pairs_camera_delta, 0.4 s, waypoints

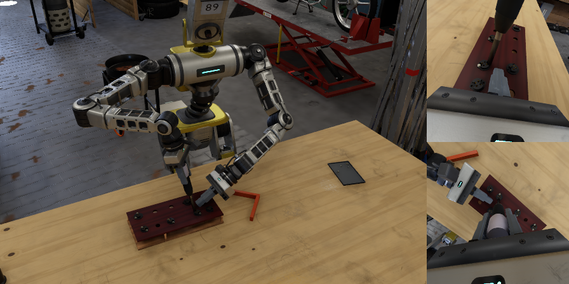R -92 116 1347, 25 83 49, -22 55 -81, 34. L -48 217 1449, -76 65 -4, -46 -48 75, 0. Base. Camera 1794, 0 -84 -55

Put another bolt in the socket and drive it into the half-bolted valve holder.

R: position x=-2 y=-4 z=+0 rotation rx=+0.7 ry=-0.3 rz=+0.1 grip=-34 | L: position x=+2 y=+16 z=+19 rotation rx=+2.2 ry=+1.7 rz=-2.3 grip=+1 | base forward=+0 left=+0 turn_left=+0.0
